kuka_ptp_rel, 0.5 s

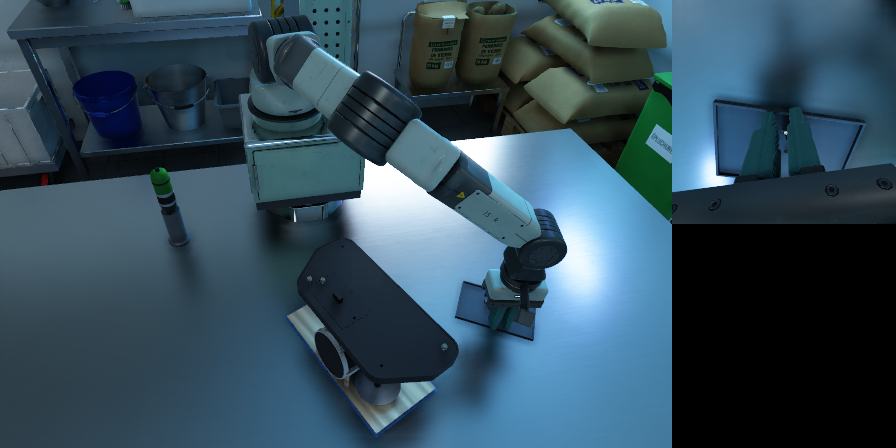R joints -9 79 49 79 -67 53 -92, 455 307 781, 0 0 -100, -22 -98 0, 13. Camera 883 -114 1517, -70 16 -69, 20 98 2

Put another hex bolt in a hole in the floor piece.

PTP_REL {A1 -0.09, A2 0.05, A3 -0.15, A4 0.11, A5 -0.05, A6 -0.20, A7 0.18}
GRIP(0.3)
